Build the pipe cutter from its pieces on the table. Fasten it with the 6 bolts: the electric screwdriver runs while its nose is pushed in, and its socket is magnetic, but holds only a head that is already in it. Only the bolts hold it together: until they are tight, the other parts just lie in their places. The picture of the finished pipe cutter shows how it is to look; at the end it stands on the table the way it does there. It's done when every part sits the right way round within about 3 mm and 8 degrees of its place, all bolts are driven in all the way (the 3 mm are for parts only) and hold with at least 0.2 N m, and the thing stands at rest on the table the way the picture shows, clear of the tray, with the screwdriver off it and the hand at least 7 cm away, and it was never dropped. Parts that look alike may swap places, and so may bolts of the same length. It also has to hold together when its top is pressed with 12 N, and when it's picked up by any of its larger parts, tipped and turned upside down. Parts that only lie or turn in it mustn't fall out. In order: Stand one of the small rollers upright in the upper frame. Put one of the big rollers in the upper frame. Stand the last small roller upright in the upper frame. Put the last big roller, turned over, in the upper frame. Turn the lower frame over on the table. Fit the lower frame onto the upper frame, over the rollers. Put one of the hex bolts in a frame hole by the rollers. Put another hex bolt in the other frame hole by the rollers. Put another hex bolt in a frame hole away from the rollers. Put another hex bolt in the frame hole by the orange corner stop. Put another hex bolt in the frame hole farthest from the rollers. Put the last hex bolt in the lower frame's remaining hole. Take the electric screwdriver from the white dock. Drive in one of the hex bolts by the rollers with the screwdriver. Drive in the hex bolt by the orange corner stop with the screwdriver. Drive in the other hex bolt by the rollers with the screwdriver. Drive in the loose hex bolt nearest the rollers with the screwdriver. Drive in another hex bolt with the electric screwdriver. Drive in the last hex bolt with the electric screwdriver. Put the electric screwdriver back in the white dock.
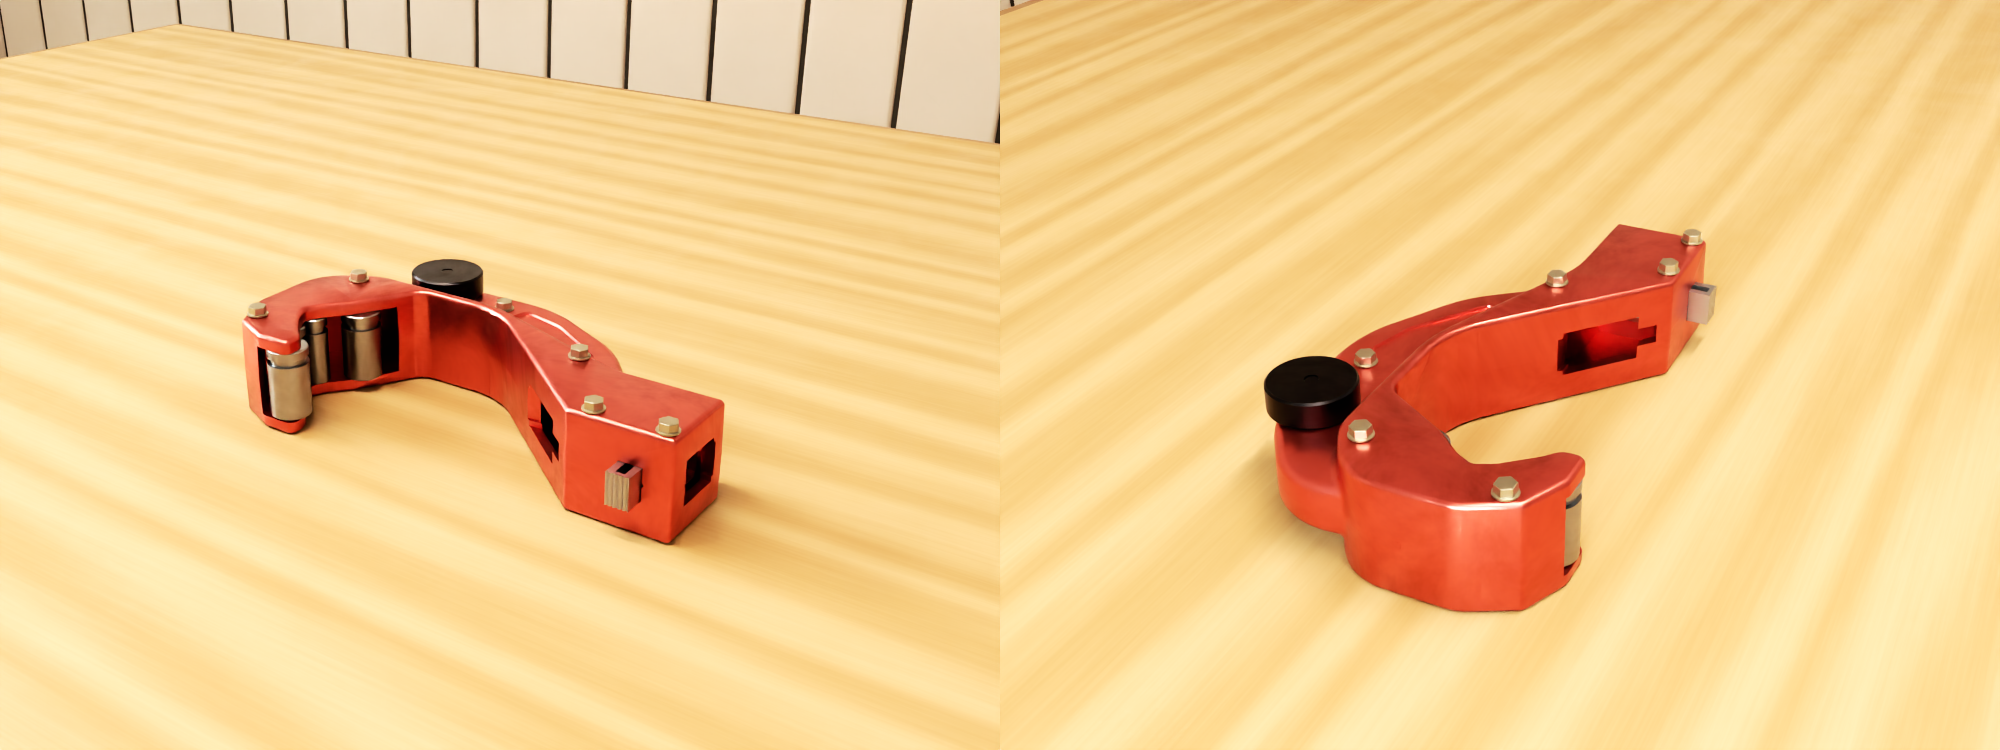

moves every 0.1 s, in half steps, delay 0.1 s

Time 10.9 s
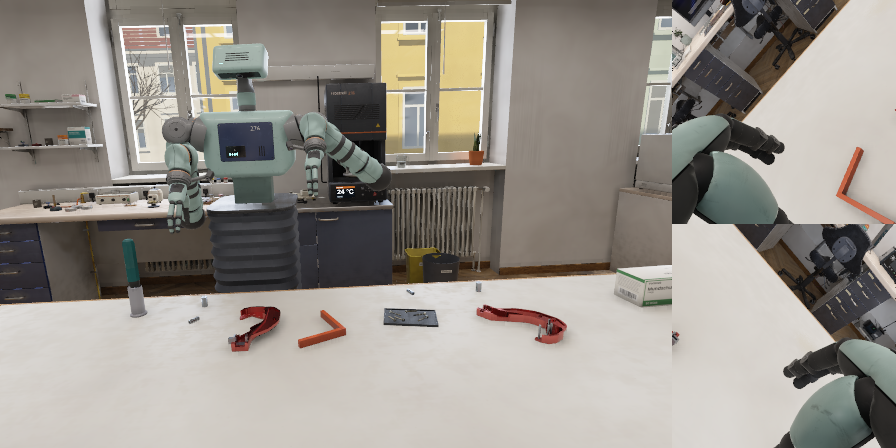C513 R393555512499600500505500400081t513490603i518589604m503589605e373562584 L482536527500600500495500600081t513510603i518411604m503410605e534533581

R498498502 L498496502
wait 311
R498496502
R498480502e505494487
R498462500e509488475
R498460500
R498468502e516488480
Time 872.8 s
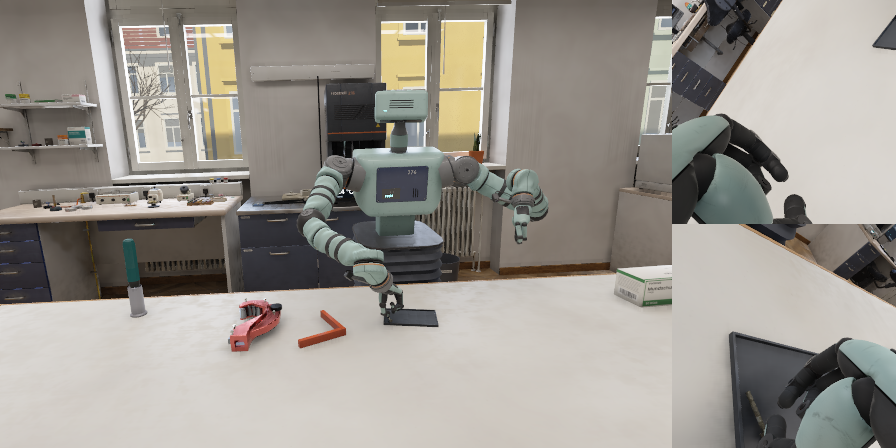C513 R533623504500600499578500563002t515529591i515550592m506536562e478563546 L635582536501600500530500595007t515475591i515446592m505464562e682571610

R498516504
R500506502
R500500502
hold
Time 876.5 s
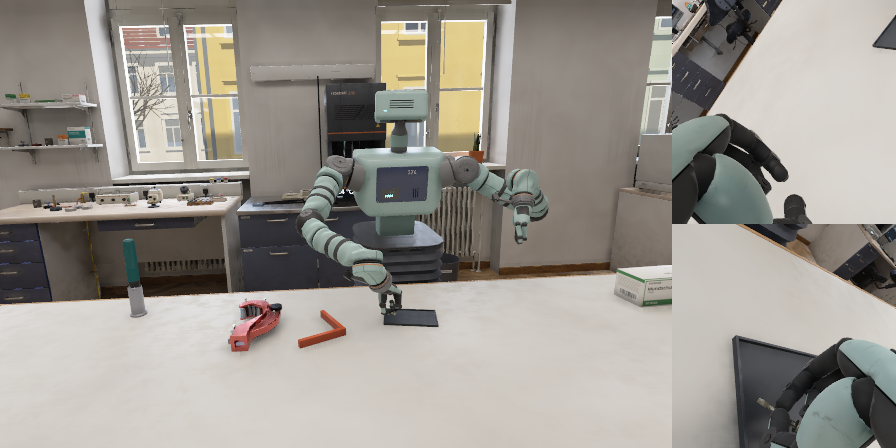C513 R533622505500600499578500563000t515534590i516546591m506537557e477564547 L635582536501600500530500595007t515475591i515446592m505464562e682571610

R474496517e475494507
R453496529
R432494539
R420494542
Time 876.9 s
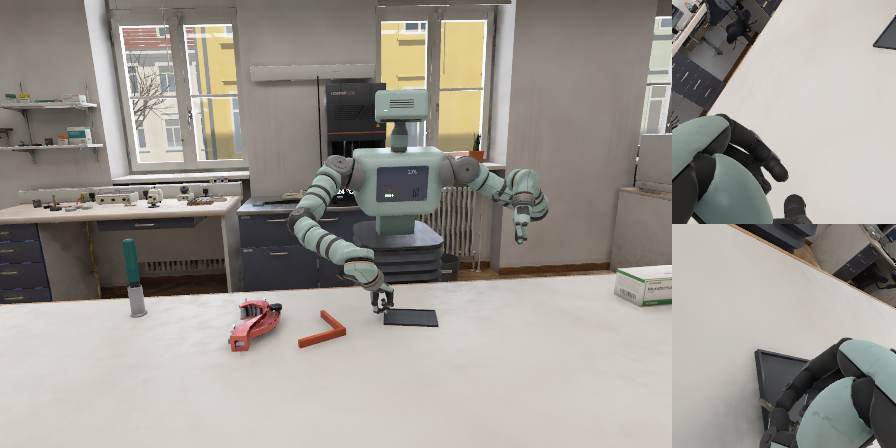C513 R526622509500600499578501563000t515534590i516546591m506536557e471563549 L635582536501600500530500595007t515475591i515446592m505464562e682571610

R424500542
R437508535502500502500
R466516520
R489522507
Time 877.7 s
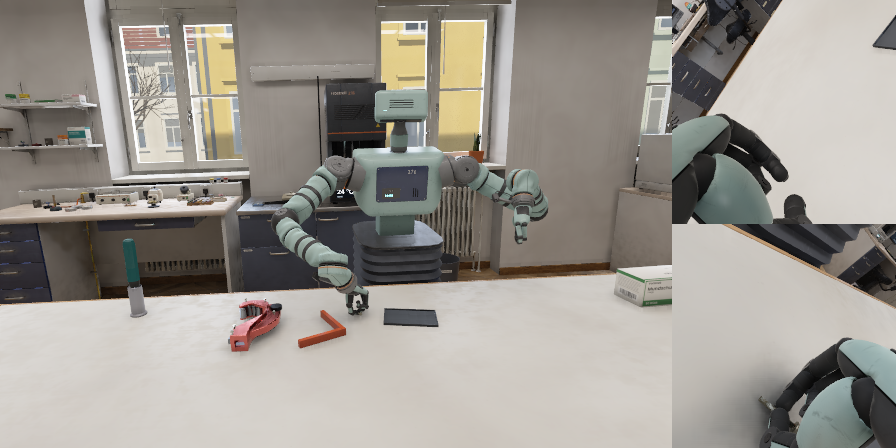C513 R511627517499600500578501563000t515534590i516546591m506536557e457565558 L635582536501600500530500595007t515475591i515446592m505464562e682571610

hold
hold
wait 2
Ri500499499
Rt500501500i500499500
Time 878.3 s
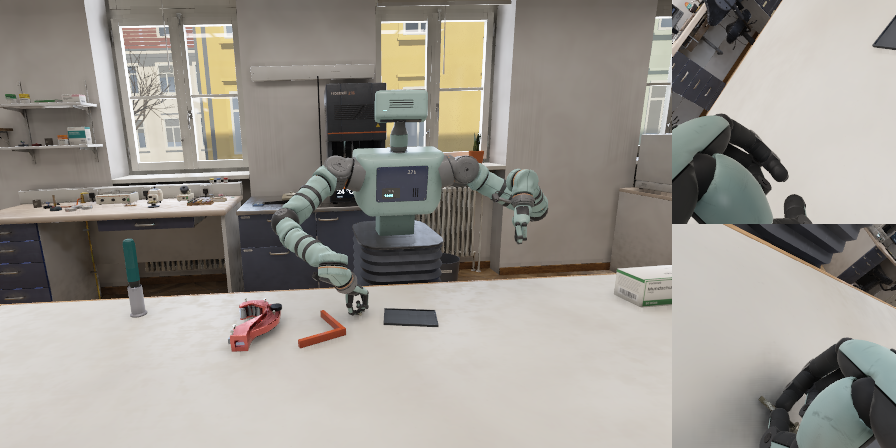C513 R511627517499600500578501563000t515534590i516546591m506536557e457565558 L635582536501600500530500595007t515475591i515446592m505464562e682571610

Rt500499500i500501500
Rt500498500i500501500
Rt500497500i500502500
Rt500495500i499505500m500500501
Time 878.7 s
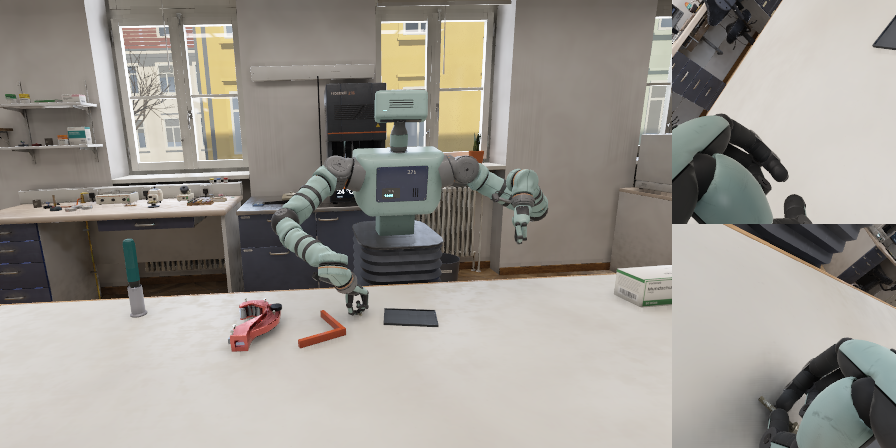C513 R511627517499600500578501563000t515533590i516546591m506536557e457565558 L635582536501600500530500595007t515475591i515446592m505464562e682571610

Rt500495500m500500503
Rm500500504
Rm500500504
Rm500500502
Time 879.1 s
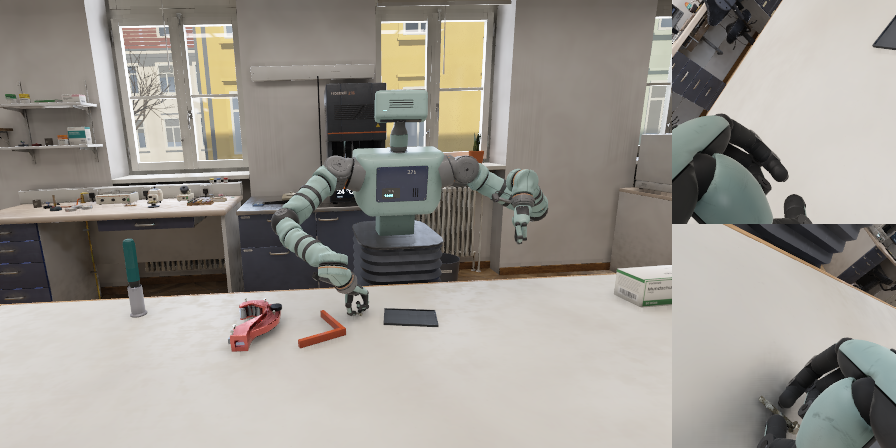C513 R511627517499600500578501563003t515528590i515551591m506536559e457565558 L635582536501600500530500595007t515475591i515446592m505464562e682571610

Rm499500502
hold
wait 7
R500492502
R500484502
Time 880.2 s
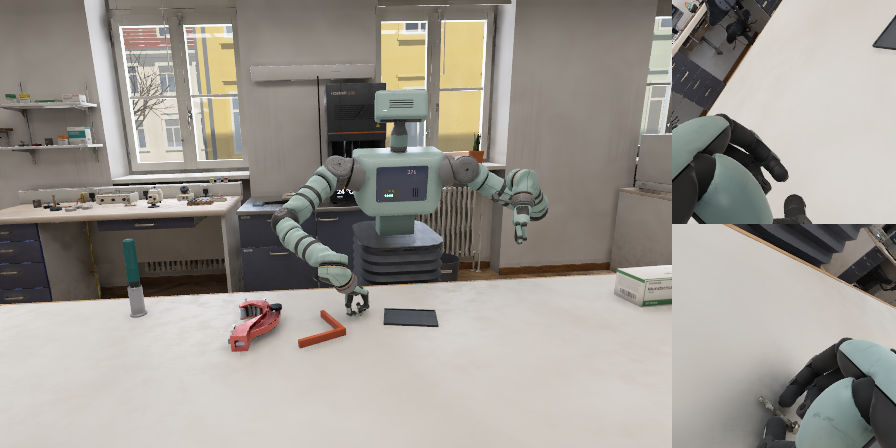C513 R511627517499600500578501563004t515527590i515552592m505536562e457565558 L635582536501600500530500595007t515475591i515446592m505464562e682571610

R500474500
R504466496
R512462481
R519462468
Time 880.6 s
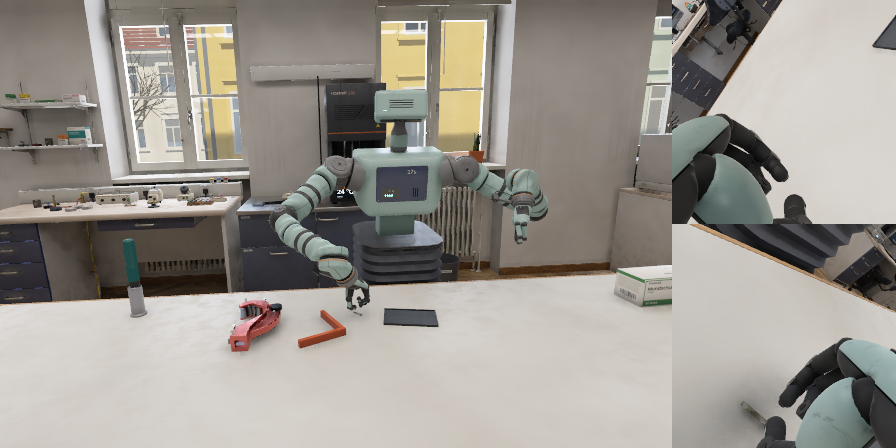C513 R512621515499600500578501563004t515527590i515552592m505536562e456562557 L635582536501600500530500595007t515475591i515446592m505464562e682571610

R521468468
R516478478
R509486489
hold
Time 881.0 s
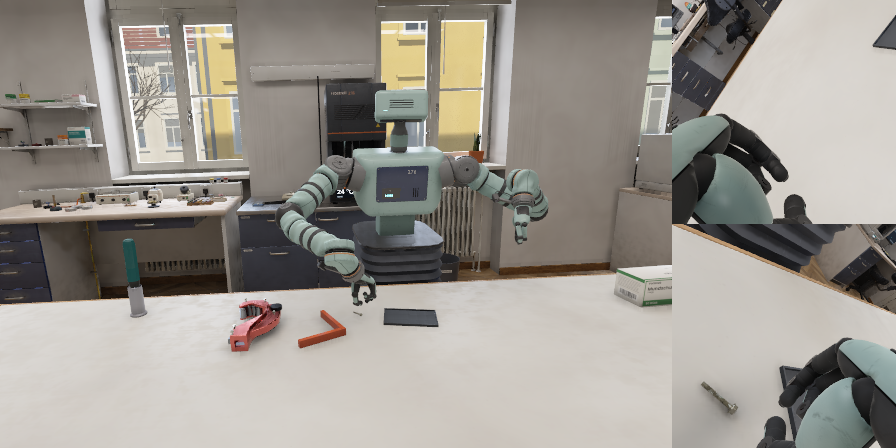C513 R516616509499600500578501563004t515527590i515552592m505536562e461559552 L635582536501600500530500595007t515475591i515446592m505464562e682571610

hold
hold
hold
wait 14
B500496500
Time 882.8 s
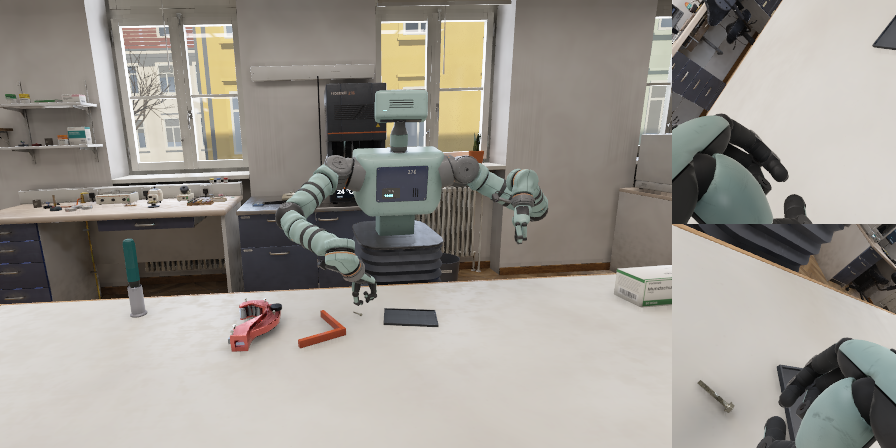C513 R516615509499600500578501563004t515527590i515552592m505536562e461559552 L635582536501600500530500595007t515475591i515446592m505464562e682571610

B501485499
B501470499
B502457498
B502449498
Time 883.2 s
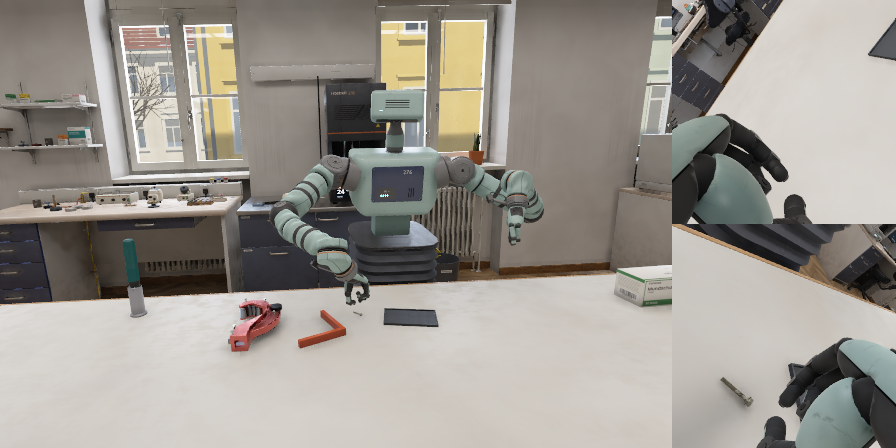C513 R508615508499600500578501563004t515527590i515552592m505536562e454559551 L627583535500600500530500595007t515475591i515446592m505464562e675571609

B502446498
B502450498
B502460498
B502473498
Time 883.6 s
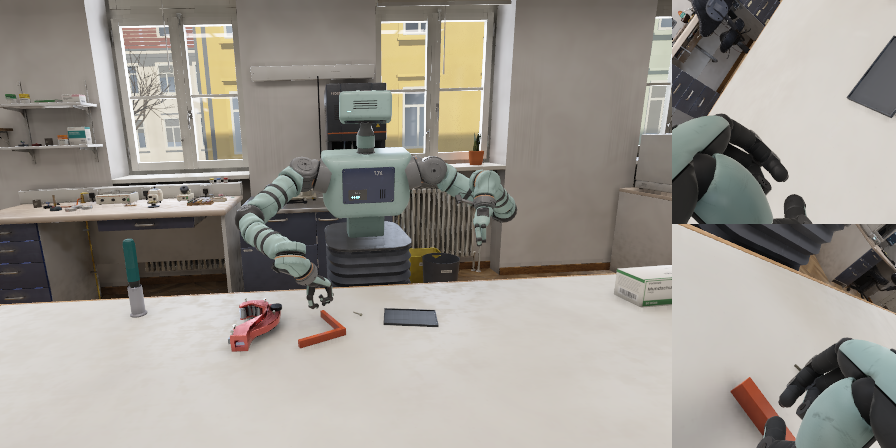C513 R483616506500600500579500562004t515527590i515552592m505536562e432559550 L601582532501600500531500595007t515475591i515446592m505464562e653571606

B501488499
hold
hold
hold
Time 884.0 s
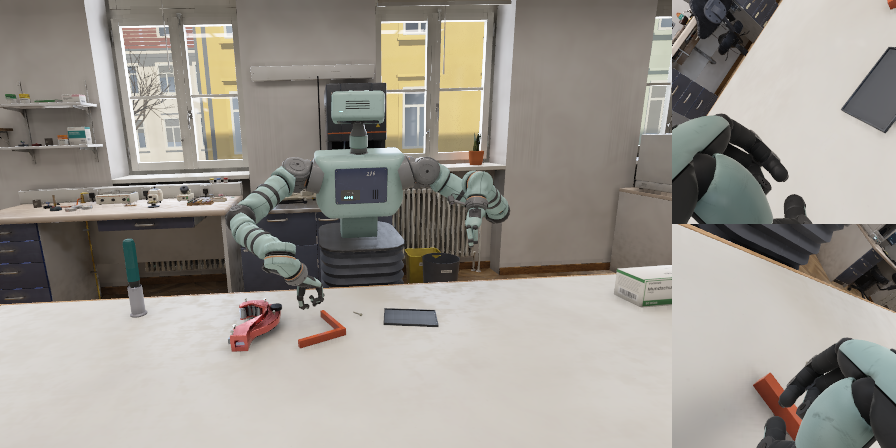C513 R479615506499600500579501562004t515527590i515552592m505536562e425559549 L598582532501600500531500595007t515475591i515446592m505464562e646571606

hold
hold
hold
hold
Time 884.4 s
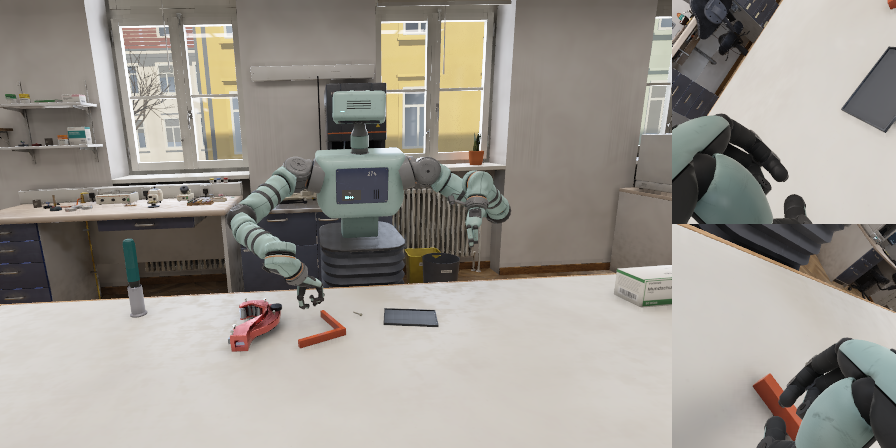C513 R478615506499600500579501562004t515527590i515552592m505536562e425559549 L597582532501600500531500595007t515475591i515446592m505464562e646571605

hold
hold
hold
hold
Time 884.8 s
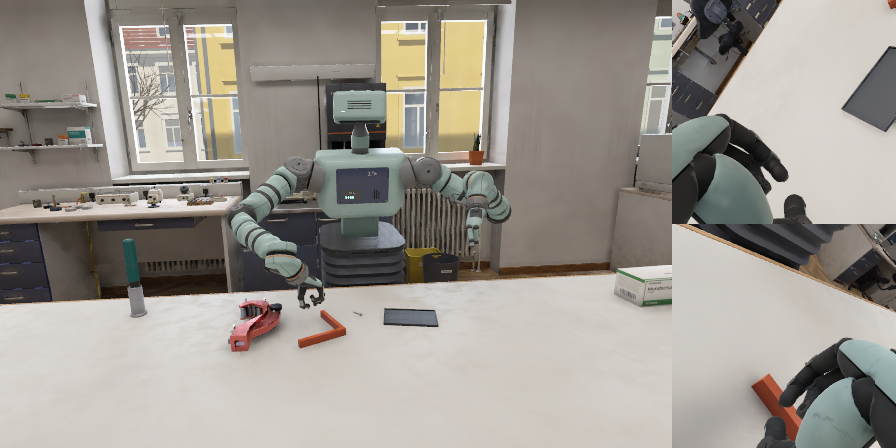C513 R479615506499600500579501562004t515527590i515552592m505536562e425559549 L598582532501600500531500595007t515475591i515446592m505464562e646571605

hold
hold
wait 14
L496498500t499498500i500503500
L477504491503504506500t500498499i501503499
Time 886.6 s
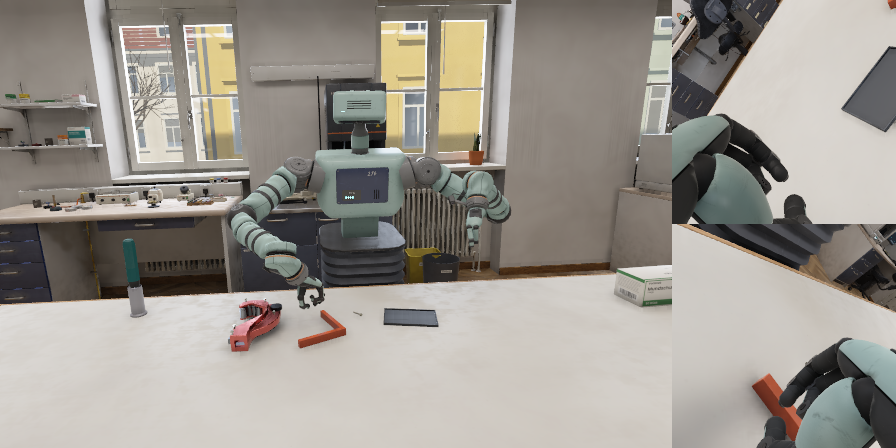C513 R479615506499600500579501562004t515527590i515552592m505536562e425559549 L598582532501600500531500595007t515475591i515446592m505464562e646571605

L455514479506510515500t500494497i501507497m500500499
L434522469508516521500t501489495i502510494m500500497e464534450
L419524463511520525500t501489495i502510495
L413524460511520525500t501492497i501506497m500500497e445540438
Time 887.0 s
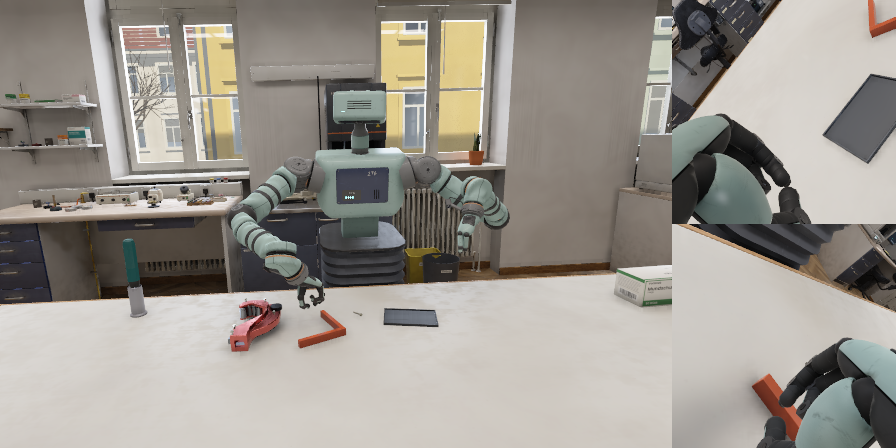C513 R479615506499600500579501562004t515527590i515552592m505536562e425559549 L586586526489599506539499592000t515467587i516455588m506464560e642575598

L411524462509520523500t499506503i498494504m500500502
L407524464508520521500t499506503m500500502
L404526467508520519500i499494503e429534444
L404526471506520517500m500500502
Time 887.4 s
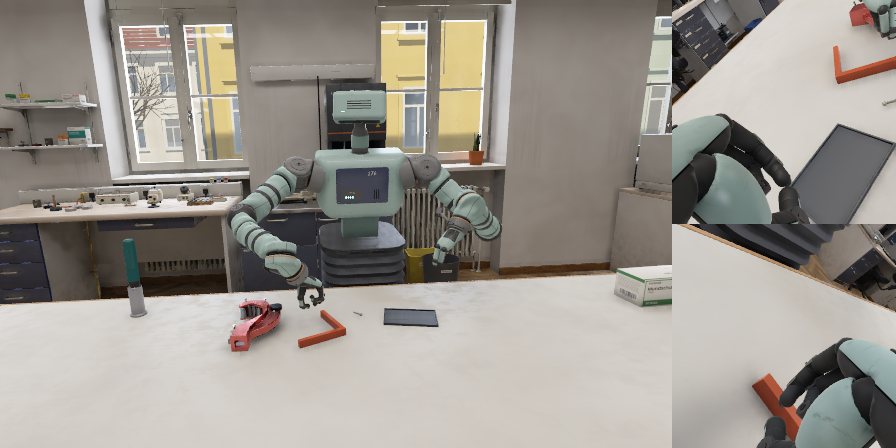C513 R479615506499600500579501562004t515527590i515552592m505536562e425559549 L566592518475595517553499585000t514470589i515451591m506464561e630582585

L405524477506520515500
L403522481505520511500e427516456
L401522483503520508500
L402524485502520504500
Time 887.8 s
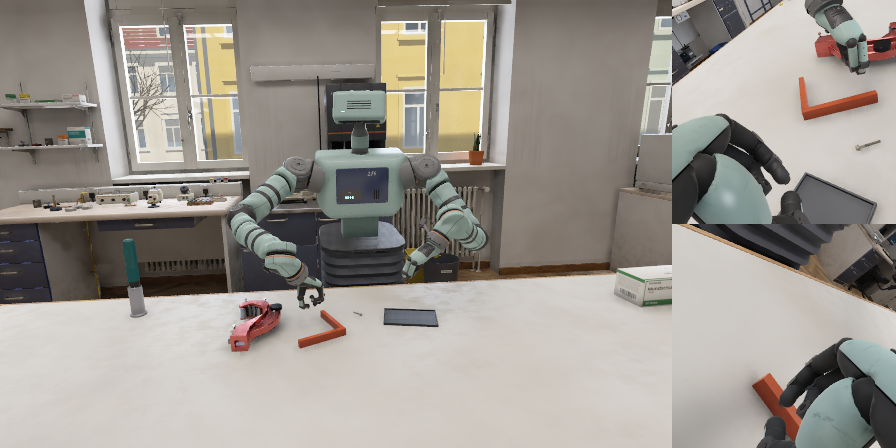C513 R479615506499600500579501562004t515527590i515552592m505536562e425559549 L545598513469591527566500575002t514471590i515450591m506464562e615587574

L404528485500520502500e419506463
L414536488500518502500
L427542494498514500500
L456548499498508498500
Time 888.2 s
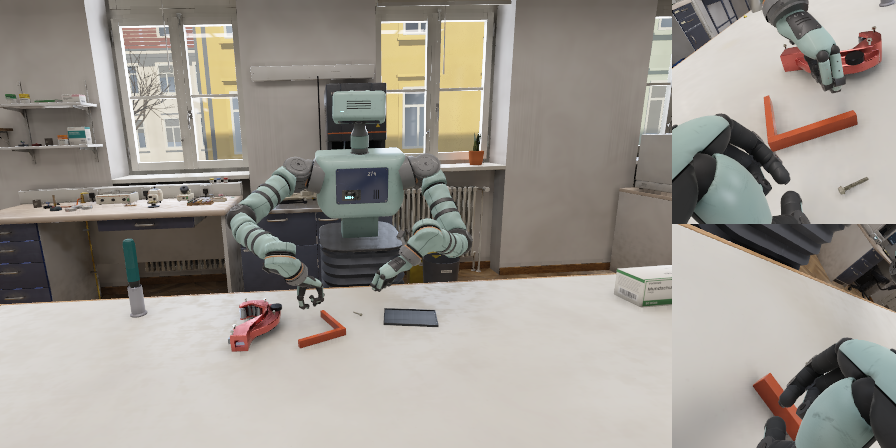C513 R479615506499600500579501562004t515527590i515552592m505536562e425559549 L525606509472590533576500565002t514471590i515450591m506464562e598587566

L486550502
L500540502
L502526502
L502512502
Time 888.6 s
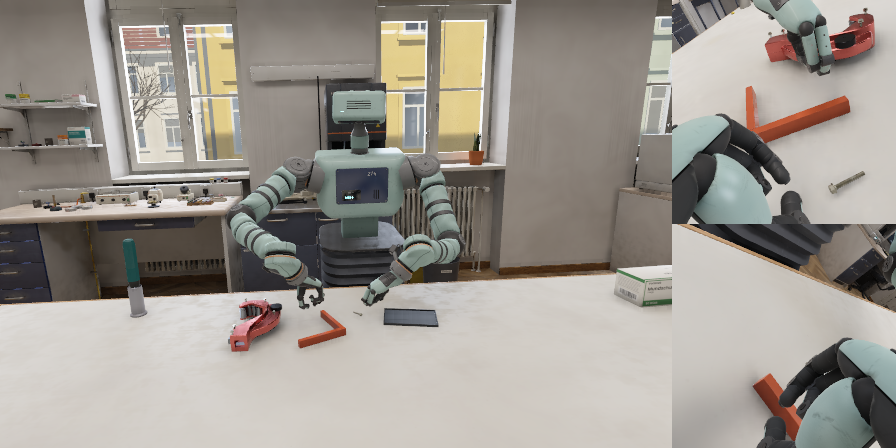C513 R479615506499600500579501562004t515527590i515552592m505536562e425559549 L521616509474591533578500563002t514471590i515450591m506464562e592590567

L500502502
hold
hold
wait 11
L493500509
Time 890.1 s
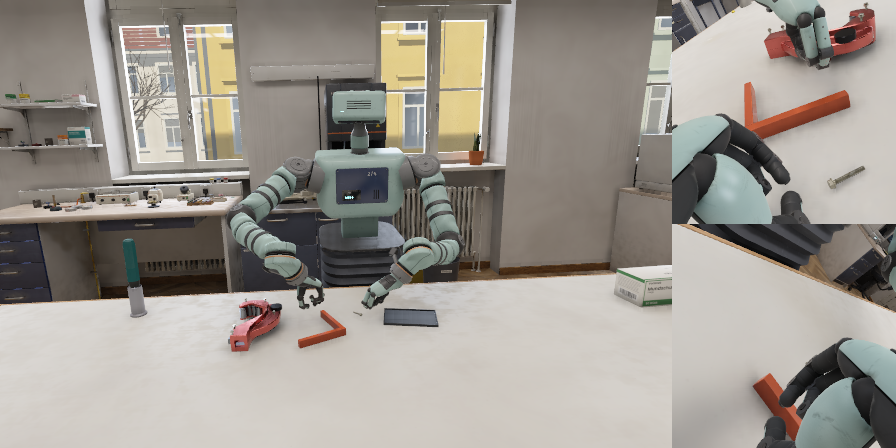C513 R479615506499600500579501562004t515527590i515552592m505536562e425559549 L521617509474591533578500563002t514471590i515450591m506464562e592590568

L476508521
L463520532
L462532535e491510513
L471534527
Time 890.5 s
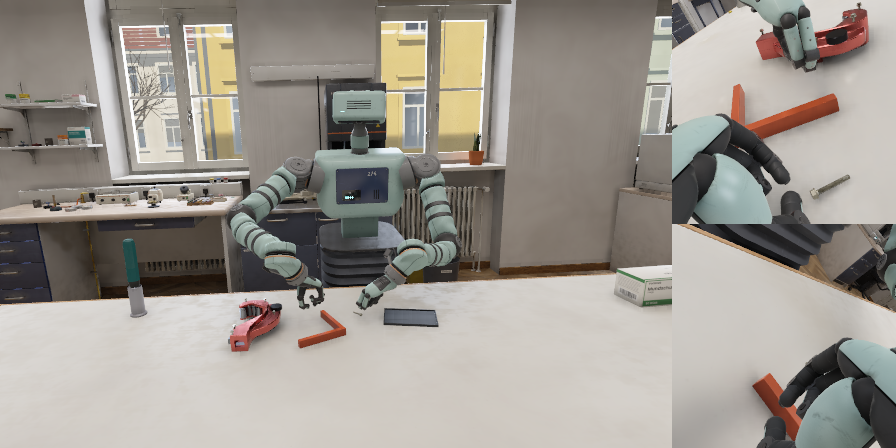C513 R479615506499600500579501562004t515527590i515552592m505536562e425559549 L516620513474591533578500563002t514471590i515450591m506464562e590592570

L487528514
L498518504
L502510500
hold
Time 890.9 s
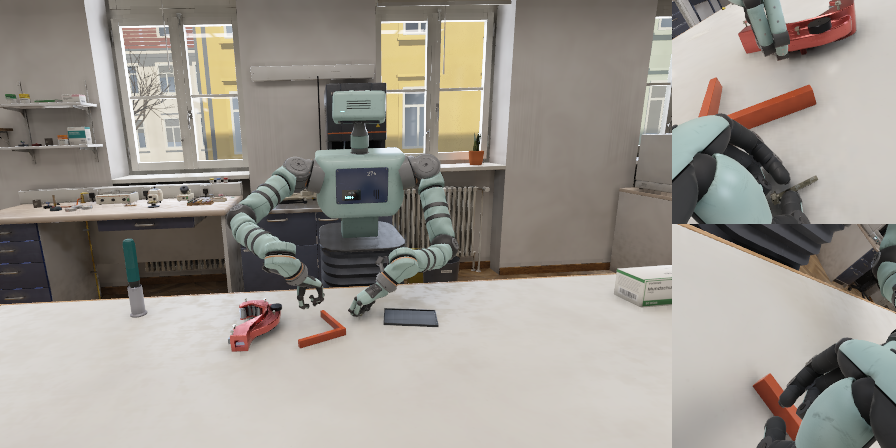C513 R479615506499600500579501562004t515527590i515552592m505536562e425559549 L512627516474591533578500563002t514471590i515450591m506464562e588594572

hold
Lt500498500i500502500
Li500502499
Lt500495498i500504498m500500498
Lt501494497i501505497m500500497
Li501504498
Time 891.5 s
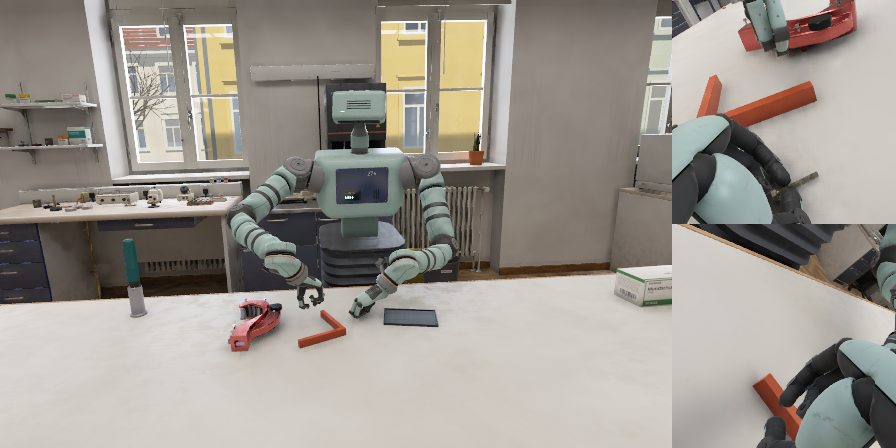C513 R479615506499600500579501562004t515527590i515552592m505536562e425559549 L512627516474591533578500563000t515470590i515451591m506464562e588594572

Lt500496499m500500497
Lm500500497
Li500503499
Lt500497499m500500497
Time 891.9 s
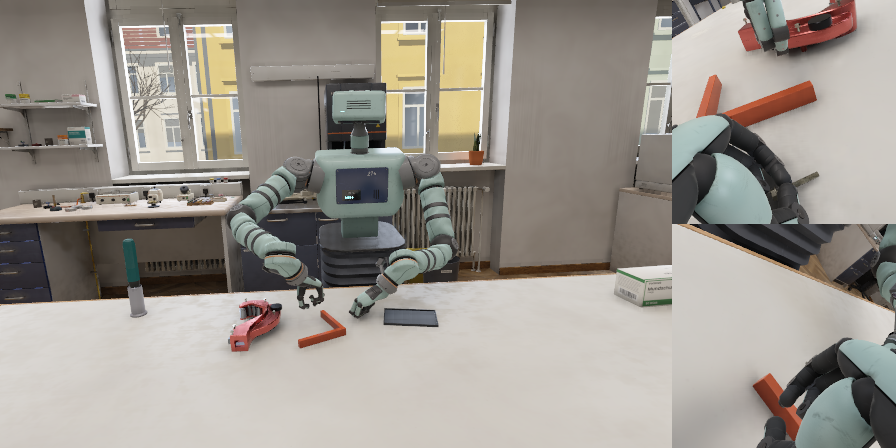C513 R479615506499600500579501562004t515527590i515552592m505536562e425559549 L512627516474591533578500563000t515466589i516454590m506464558e588594572

hold
Lt501496499i501504499m500500497
hold
hold
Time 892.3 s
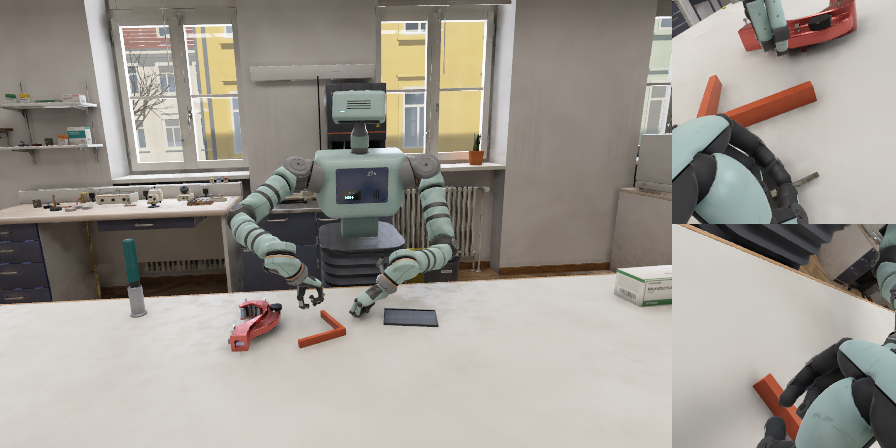C513 R479615506499600500579501562004t515527590i515552592m505536562e425559549 L512627516474591533578500563000t515466589i516454590m506464555e588594572

Li500505498m500499499
Lt500496498
Lm500499499
L500496502i501504498
L502490502t500497499i501503499
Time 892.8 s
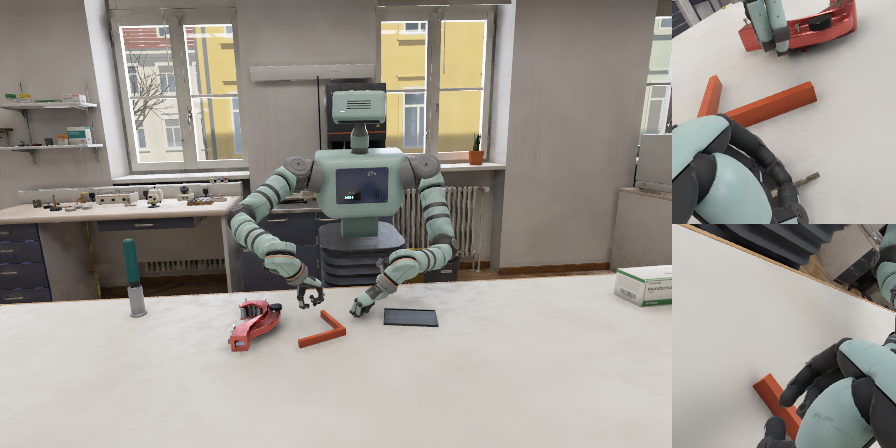C513 R479615506499600500579501562004t515527590i515552592m505536562e425559549 L512627516474591533578500563000t515466589i516454591m506463553e588594572

L500478504t500498499
L500464502i500502499m500500501
L500456500m500500502
L500454500t500499500
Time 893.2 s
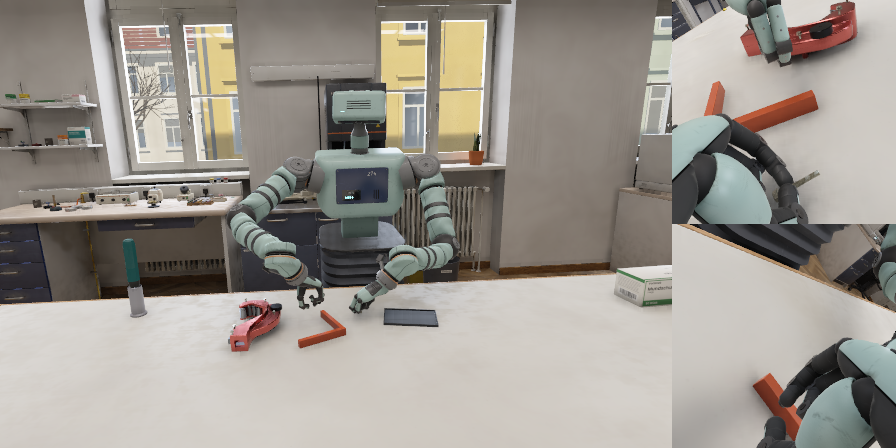C513 R479615506499600500579501562004t515527590i515552592m505536562e425559549 L512623516474591533578500563000t515466590i516454591m506462553e589593571

L500460500m500500502
L502470502i500501499
L502482502t500498499i500502499
Lm500501501
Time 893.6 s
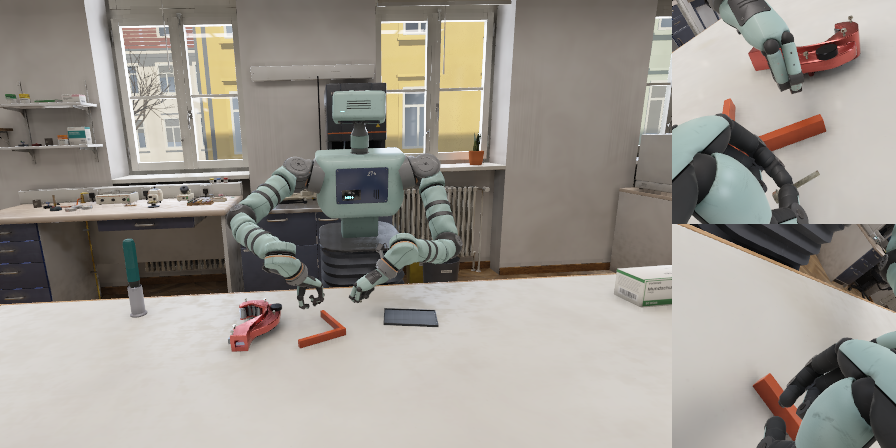C513 R479615506499600500579501562004t515527590i515552592m505536562e425559549 L512615516474591533578500563000t515466590i516454591m506463555e591591568

L500496502
hold
Lm500500501
hold
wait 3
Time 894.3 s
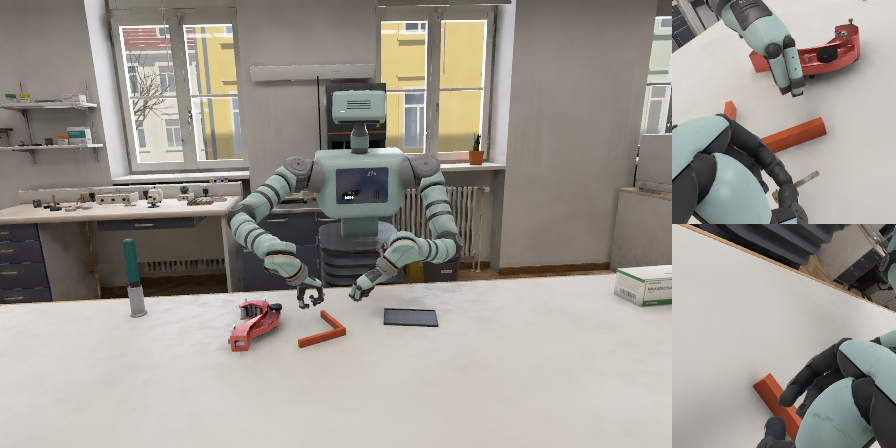C513 R479615506499600500579501562004t515527590i515552592m505536562e425559549 L512615516474591533578500563000t515466590i516454591m506463557e591590568

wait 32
R500488502 L502492502
R500470502 L502484502
R500454502 L500476502
R502442502 L500470502
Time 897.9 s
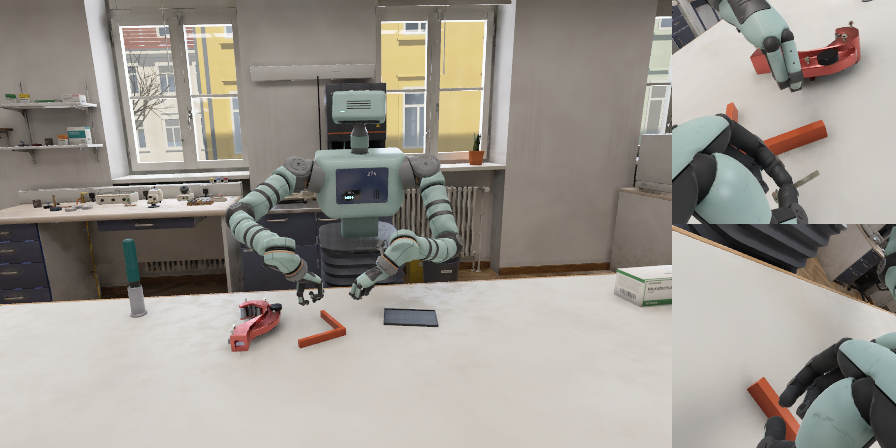C513 R478611506499600500579501562004t515527590i515552592m505536562e424558549 L512613516474591533578500563000t515466590i516454591m506463557e591590567

R504442502 L500470502
R504456502 L500478502
R502472502 L502486502t501499500
hold
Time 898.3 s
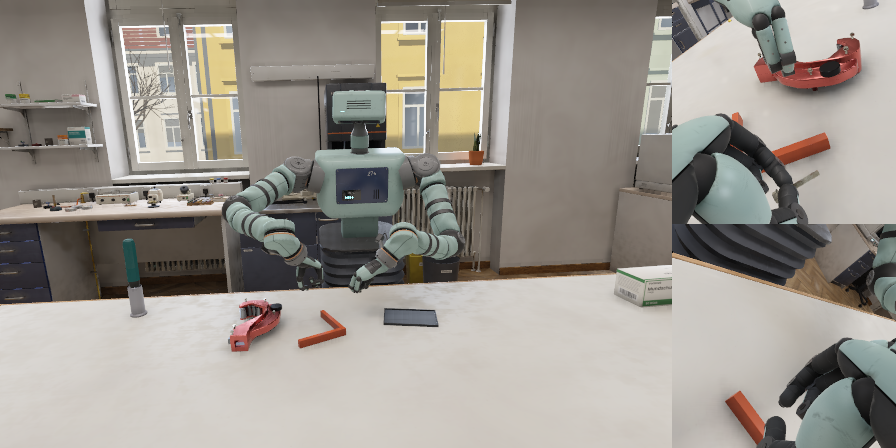C513 R479601506499600499579501562004t515527590i515552592m505536562e422552548 L512608516474591533578500563000t515466590i516454591m506463557e592588565

R500496502
hold
hold
hold
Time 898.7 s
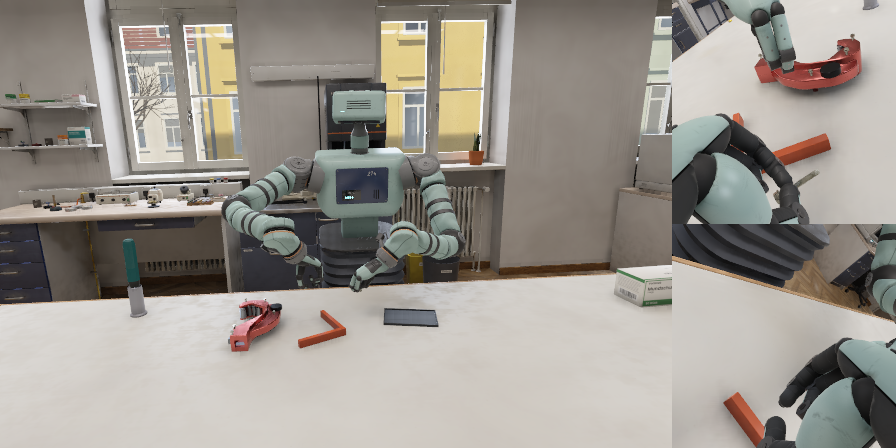C513 R479601506499600500579501562004t515527590i515552592m505536562e422551548 L512608516474591533578500563000t515466590i516454591m506463557e592588565

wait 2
B500494500
B500483500
B500470501
B500459501
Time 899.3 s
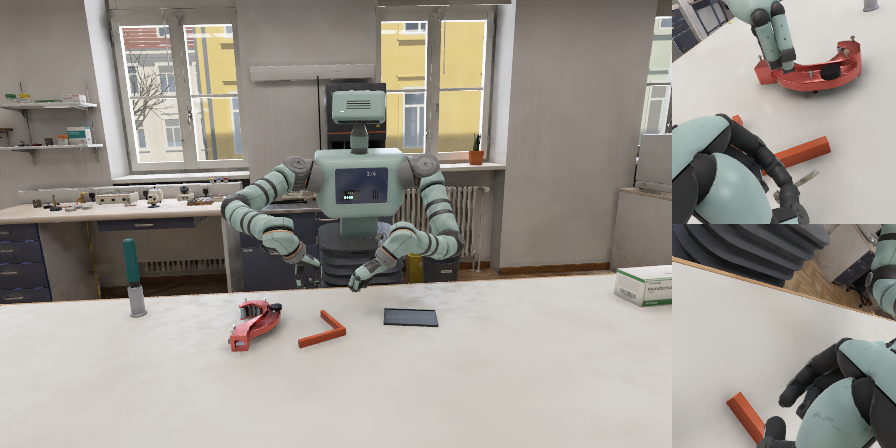C513 R477600506499600500579501562004t515527590i515552592m505536562e418551548 L510608515473591533578500563000t515466590i516454591m506463557e588588565

B500450500
B499443500
B499439501
B500438501
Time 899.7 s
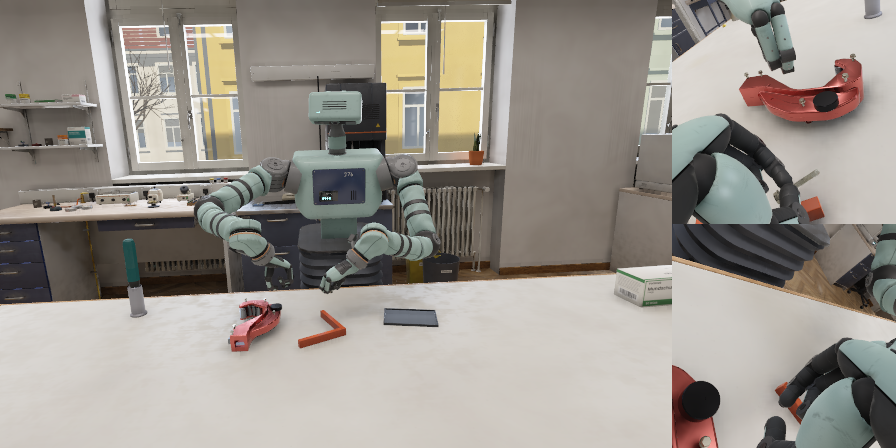C513 R455601504499600500579501562004t515527590i515552592m505536562e397551547 L488608515474591533578500563000t515466590i516454591m506463557e567588564

B500439501
B500443501
B500451501
B500461501
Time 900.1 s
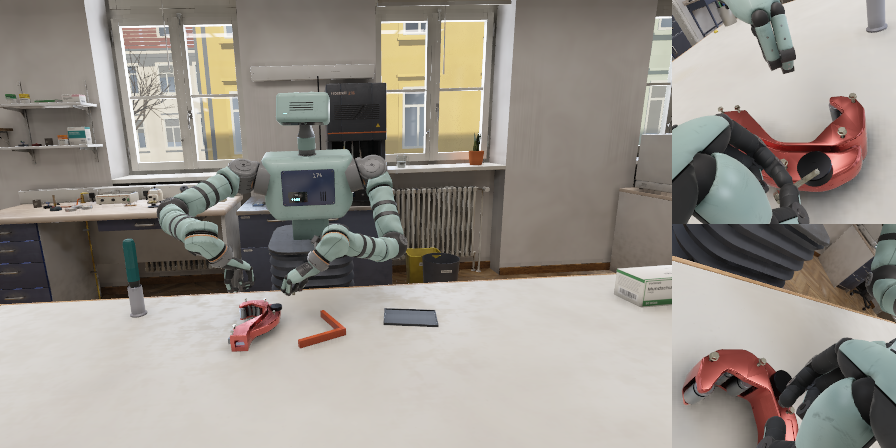C513 R428601503500600500578500562004t515527590i515552592m505536562e372551545 L462608513474591533577499563000t515466590i516454591m506463557e541588563

Lt499498500 B500472500
B500485500
hold
Lt500499499
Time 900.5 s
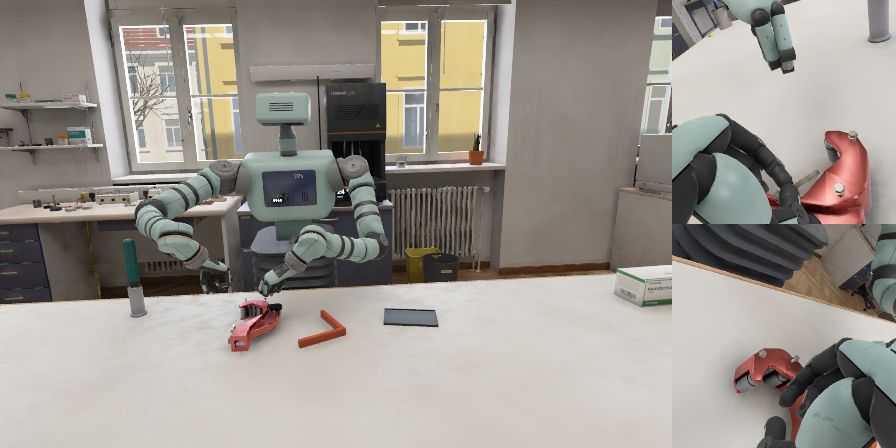C513 R415601503500600500578500562004t515527590i515552592m505536562e359551544 L449608513474591533577499564000t515466591i516454591m506463557e529588563

hold
hold
Lt500498499
hold
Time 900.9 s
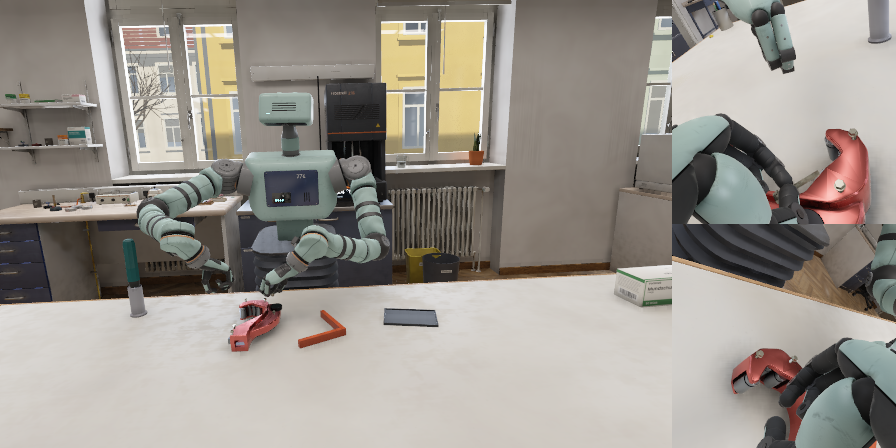C513 R417601502499600500578501562004t515527590i515552592m505536562e359551545 L450608513473591533577500564000t515466590i516454591m506463557e529588563

hold
hold
hold
hold
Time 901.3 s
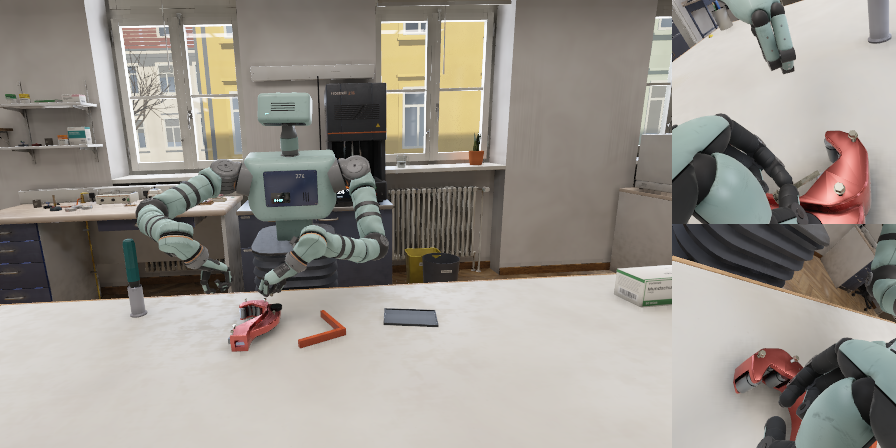C513 R416601502499600500578501562004t515527590i515552592m505536562e359551545 L449608513474591533577500564000t515466590i516454591m506463557e529588563

hold
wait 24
Re501480494
Re499458488
Re501448486
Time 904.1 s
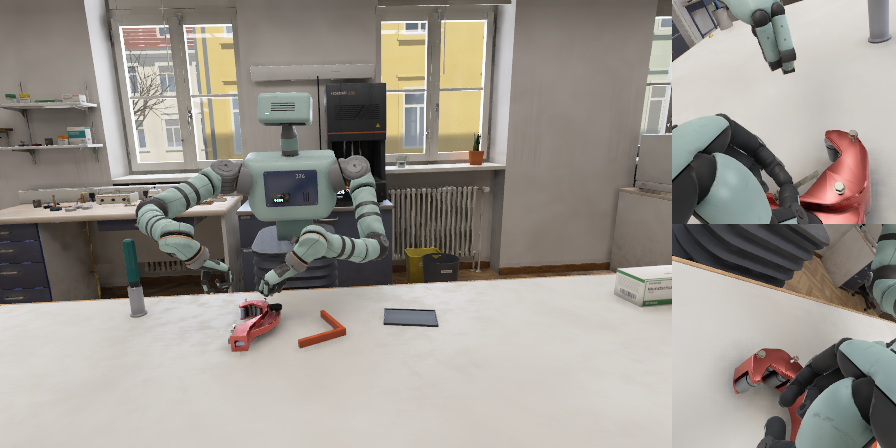C513 R416601503499600500578501562004t515527590i515552592m505536562e359550544 L449608513474591533577500564000t515466590i516454591m506463557e529588563

Re504450485
Re509450487
Re511452487
Re511462489
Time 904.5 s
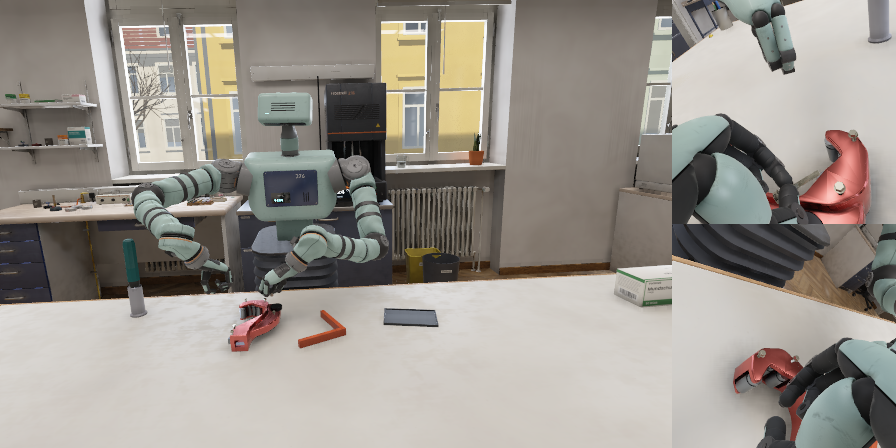C513 R416601503499600500578501562004t515527590i515552592m505536562e359538542 L449608513474591533577500564000t515466590i516454591m506463557e529588563

hold
hold
hold
hold
hold
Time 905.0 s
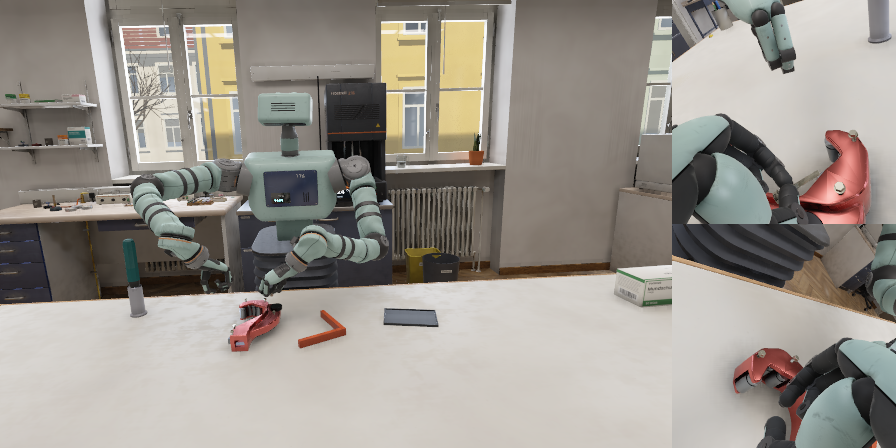C513 R416601503500600500578501562004t515527590i515552592m505536562e359533541 L449608513474591533577500564000t515466590i516454591m506463557e529588563

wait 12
L502496502
L504490502496502498500
L506484499491506495500
L508486495487510491500
L509490493483512488500
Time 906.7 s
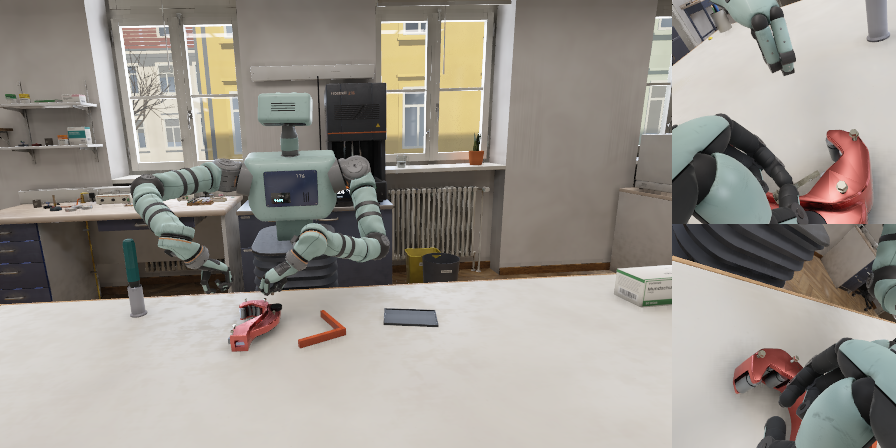C513 R416601503500600500578500562004t515527590i515552592m505536562e359533541 L450607512476592530578500562000t515466590i516454591m506463557e529587562

L511492493482512486500
L511494493482512486500
L511494493481514488500
L511494493481514488500
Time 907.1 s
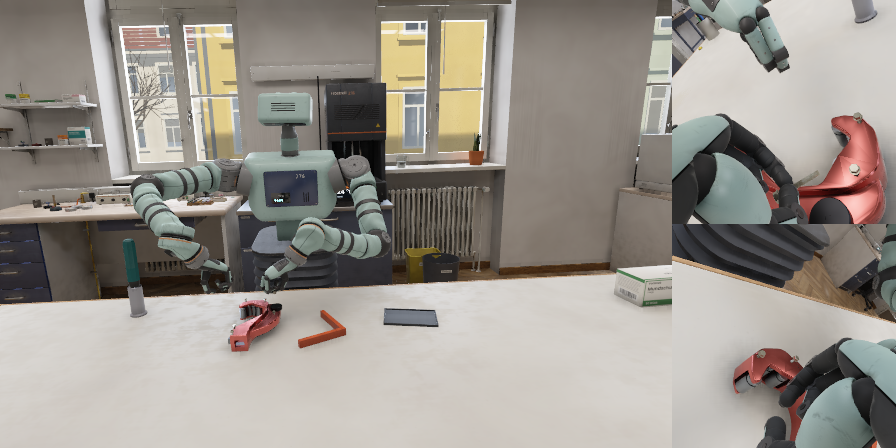C513 R416601502500600500578500562004t515527590i515552592m505536562e359533541 L453606510488597519584500555000t515466590i516454591m506463557e530585559

L509494491481514488500
L507496489479512488500
L507496487479512490500
L507496487479514490500
